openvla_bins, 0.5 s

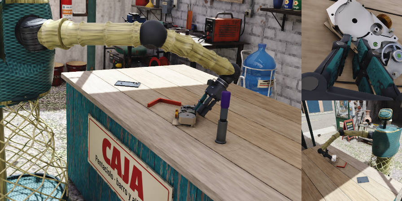R 235 45 1854, -62 78 0, -37 -30 88, 15. Base. Camera 643, 6 -95 -30

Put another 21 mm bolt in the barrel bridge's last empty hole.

129 107 121 128 128 128 34 128 128 128
